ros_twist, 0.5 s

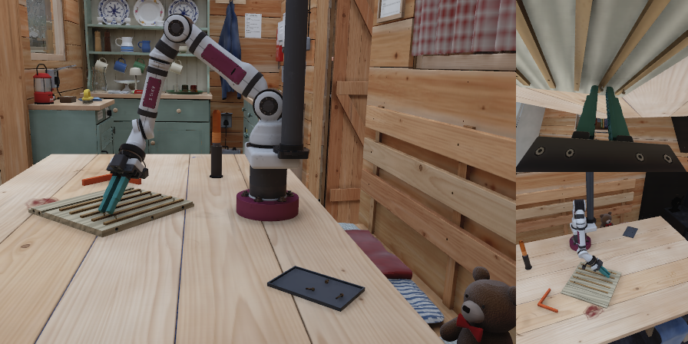R 410 69 798, 31 61 -73, -86 50 5, 13. Camera 188 1221 1149, -13 -97 -22, -99 12 2

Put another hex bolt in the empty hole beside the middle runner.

twist: {linear: {x: -0.016, y: 0.031, z: 0.032}, angular: {x: -0.08, y: 0.01, z: 0.07}}
gripper: {position: 0.016}
